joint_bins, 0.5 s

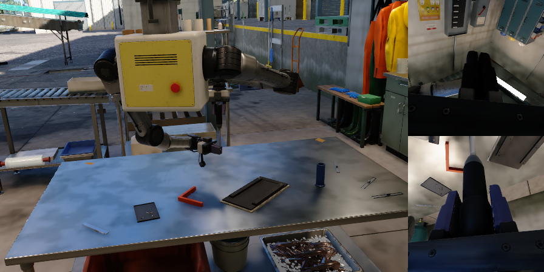R joints 64 40 -78 121 85 -98 80, 368 -139 364, -26 0 -97, 0 -100 0, 35. L joints 20 -10 -24 51 84 -92 73, 374 -131 168, -50 -86 -6, 87 -50 0, 2. Torso joints 541. Base. Camera -1382 -432 819, 93 20 -31, 19 -98 -5

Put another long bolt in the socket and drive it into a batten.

133 128 130 129 134 126 129 0 128 128 128 127 128 128 128 11 128 128 128 128
